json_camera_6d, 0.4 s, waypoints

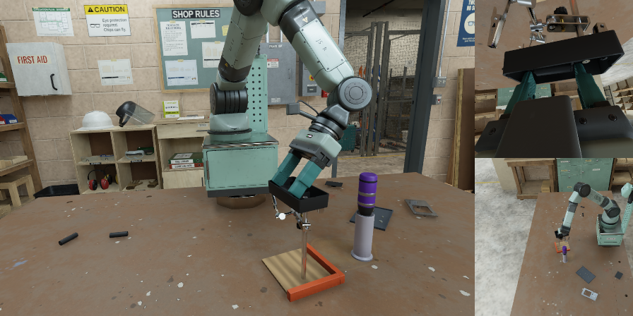R 105 56 531, -58 82 -2, 33 22 -92, 62. Camera 391, -4 -97 -24
{"arm": {"position": [0.105, 0.056, 0.531], "rotation": [0.746, 0.537, 0.395, 0.330, 0.217, -0.919], "gripper": 0.062}}

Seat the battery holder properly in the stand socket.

{"arm": {"position": [0.105, 0.055, 0.531], "rotation": [0.744, 0.535, 0.401, 0.339, 0.215, -0.916], "gripper": 0.022}}
